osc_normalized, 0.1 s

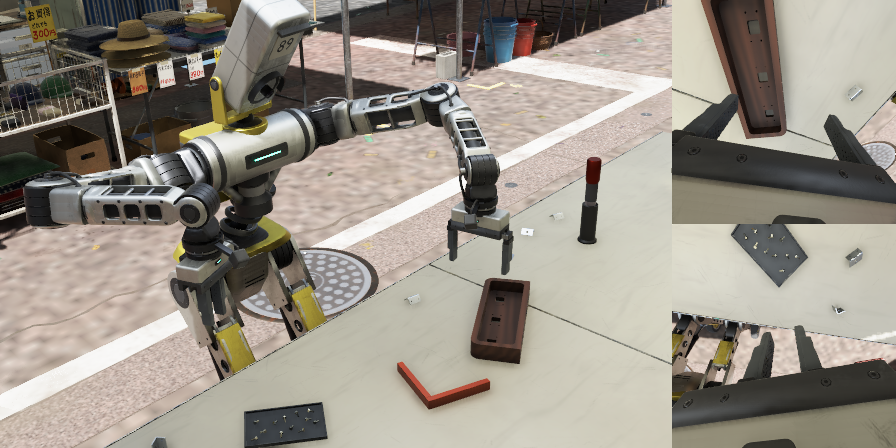R 392 -354 222, 0 0 -100, 39 -92 0, 28. L 535 213 142, 0 0 -100, -98 -20 0, 110. Base. Camera 1399 -932 930, -68 59 -43, 68 73 -6

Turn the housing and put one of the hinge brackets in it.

[-0.008, -0.095, -0.105, 0.006, -0.004, -0.232, 0.50, 0.076, 0.022, -0.093, -0.001, -0.004, 0.109, -1.00, 0.000, 0.000, 0.000]
